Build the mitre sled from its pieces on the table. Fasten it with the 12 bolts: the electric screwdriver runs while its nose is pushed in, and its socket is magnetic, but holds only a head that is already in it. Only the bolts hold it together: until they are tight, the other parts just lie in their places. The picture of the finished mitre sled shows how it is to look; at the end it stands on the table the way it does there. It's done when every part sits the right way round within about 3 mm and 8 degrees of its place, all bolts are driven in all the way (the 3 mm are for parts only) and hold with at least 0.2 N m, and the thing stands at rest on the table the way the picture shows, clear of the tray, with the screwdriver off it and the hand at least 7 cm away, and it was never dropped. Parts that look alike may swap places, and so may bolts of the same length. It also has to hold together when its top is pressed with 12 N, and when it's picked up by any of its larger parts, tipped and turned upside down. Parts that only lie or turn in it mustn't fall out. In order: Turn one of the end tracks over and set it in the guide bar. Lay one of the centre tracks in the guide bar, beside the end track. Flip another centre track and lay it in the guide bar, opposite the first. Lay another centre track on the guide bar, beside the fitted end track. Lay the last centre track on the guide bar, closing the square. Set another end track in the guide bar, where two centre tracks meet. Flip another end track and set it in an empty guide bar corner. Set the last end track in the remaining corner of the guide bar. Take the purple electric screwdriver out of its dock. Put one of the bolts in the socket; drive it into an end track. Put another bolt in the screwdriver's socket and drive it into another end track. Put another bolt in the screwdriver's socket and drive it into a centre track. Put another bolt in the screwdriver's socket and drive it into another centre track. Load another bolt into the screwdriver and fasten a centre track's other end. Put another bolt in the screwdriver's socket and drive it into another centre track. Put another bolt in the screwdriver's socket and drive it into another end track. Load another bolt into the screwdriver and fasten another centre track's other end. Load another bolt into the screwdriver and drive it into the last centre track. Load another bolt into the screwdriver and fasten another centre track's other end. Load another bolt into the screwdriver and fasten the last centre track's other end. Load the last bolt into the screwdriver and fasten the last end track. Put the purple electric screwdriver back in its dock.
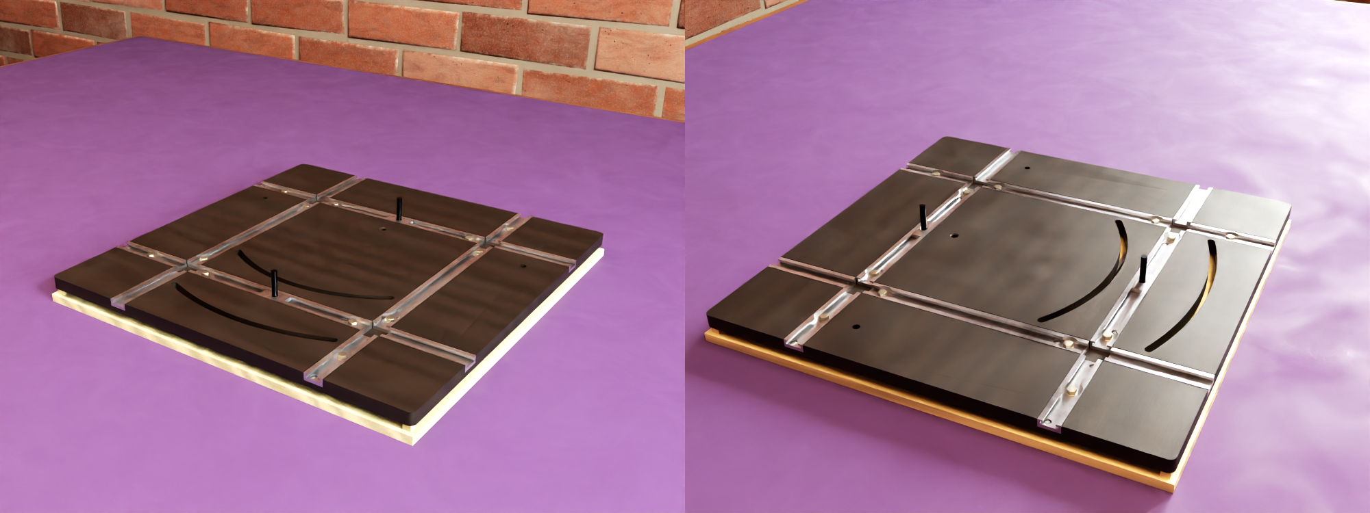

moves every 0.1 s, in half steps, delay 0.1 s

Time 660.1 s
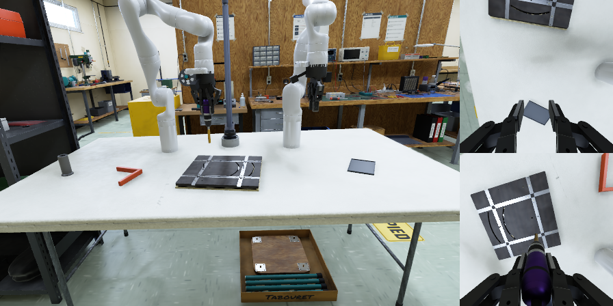C519 R472545511500600499409500542031e405439543 L580543497500600500501500600040e597433568

R404498498500506502500
R405500498
R409500497500504500500
R411498497502506500500e483494558
R413498497502506502500
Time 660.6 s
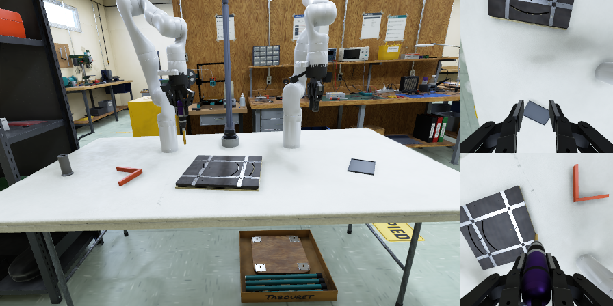C519 R447545511500600499411500546031e396434563 L580543497500600500501500600040e597433568

R414498499500504502500
R414498501500504502500e467504537
R414498501500506502500e439512519
R406498500500506500500
R398498500500506500500
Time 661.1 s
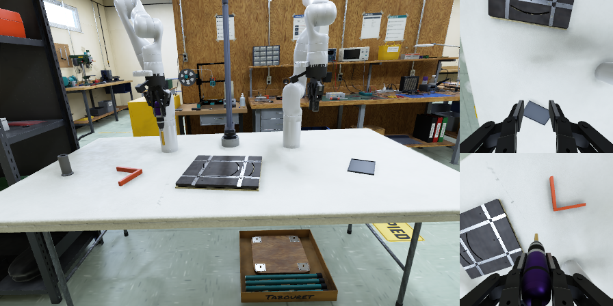C519 R426545511499600500413499549031e387435574 L580543497500600500501500600040e597433568

R392500499502506500500e444518527
R390500499502506502500
R390498499500506502500
R391496497500506502500
R391498497500506502500
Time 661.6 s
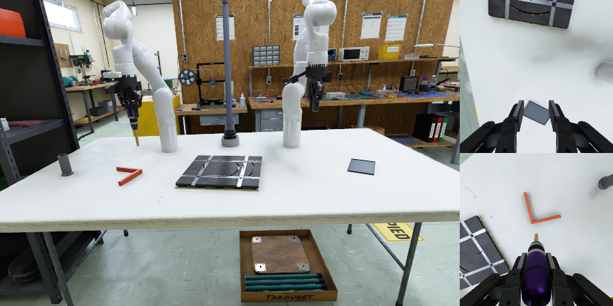C519 R398545511500600500416500554031e371440582 L580543497500600500501500600040e597433568

R391500497500506502500e455524516
R391502497500506500500
R391502497500506500500
R392500499500506502500
R393500497500506502500
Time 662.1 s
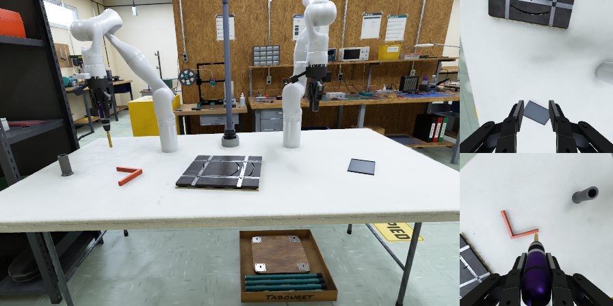C519 R366545510500600500419500558031e357448587 L580543497500600500501500600040e597433568

R391500497500506502500
R390500499500506502500
R391498497500504502500
R391498497500504502500
R399502496
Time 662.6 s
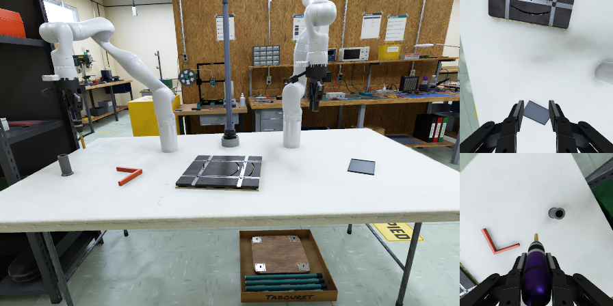C519 R337545510500600500422500562031e346456588 L580543497500600500501500600040e597433568

R409506495
R431510494
R455514496
R480512498
hold
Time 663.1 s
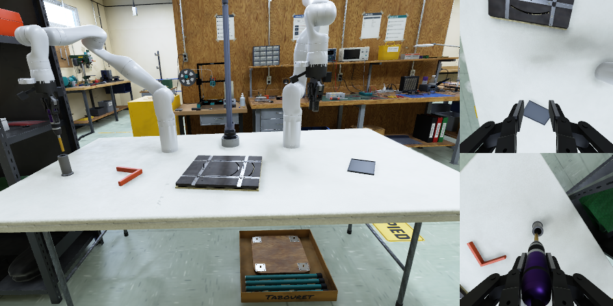C519 R316548509499600500422499563031e337464585 L580543497500600500501500600040e597433568

hold
hold
hold
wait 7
R500500500
R500510500
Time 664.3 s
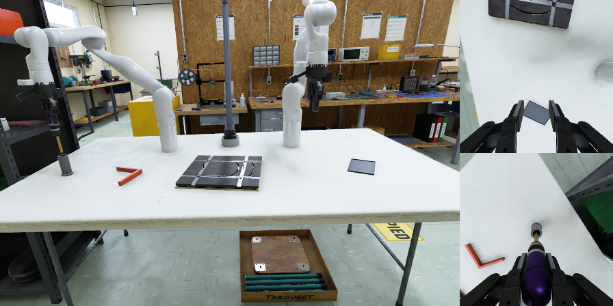C519 R315548509499600500422499563031e337464585 L580543497500600500501500600040e597433568

R498524500
R498540500
R500550500500502498500
R502558500
R500560500500500500500
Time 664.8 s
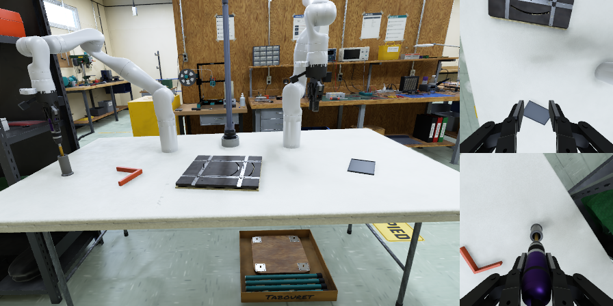C519 R315558509500600500423500564031e335467585 L580543497500600500501500600040e597433568

R500556500
R500546500
R498534500
R500522500
R500512500
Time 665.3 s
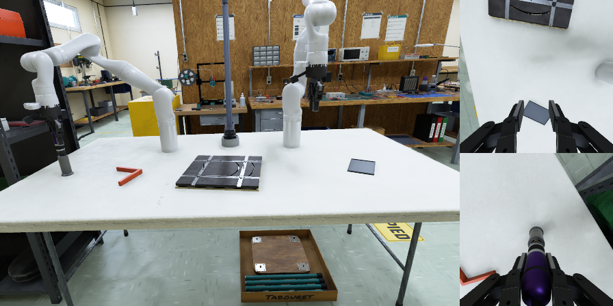C519 R315571509500600500423499563031e331472584 L580543497500600500501500600040e597433568

R500506502
R500502500
hold
R500500500
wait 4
R500500500500500500531
hold
